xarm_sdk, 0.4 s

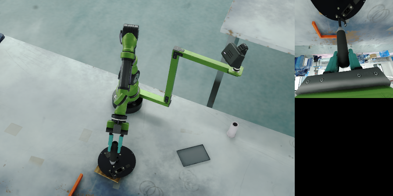R 440 123 968, 69 18 -70, -29 96 -4, 31. Camera 1297 494 2383, -64 -19 -75, -37 92 9
arm.set_servo_cartesian([439.9, 122.7, 967.7, -176.6, 45.4, -160.9])
arm.set_gripper_position(280)

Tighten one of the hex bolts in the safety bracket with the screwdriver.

arm.set_servo_cartesian([465.9, 122.5, 961.8, -180.1, 36.7, -163.2])
arm.set_gripper_position(3)
